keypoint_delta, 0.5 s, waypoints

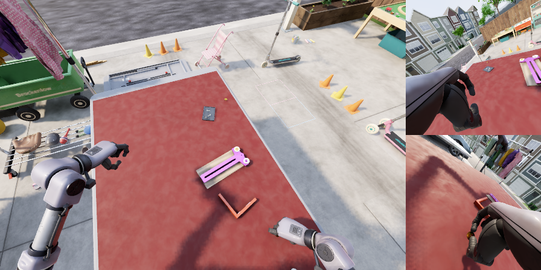R 319 832 23, -6 100 4, -87 -8 48, 2, tips 16 34 108, 22 57 109, 5 45 63, -12 43 55, -28 40 51. L -313 606 270, 21 96 17, -38 24 -89, 8, tips 16 -29 107, 22 -61 107, 5 -44 72, -11 -40 64, -27 -37 58. Base. Head 0 58. Camera 1627, 0 85 53, 100 0 0

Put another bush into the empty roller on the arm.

R441455519394462580405445569t502505498i500496498m500500500r500500500l500500500 L547530508584467441593463451t500503502i500493504m500500503r500500502l500500502 E501500
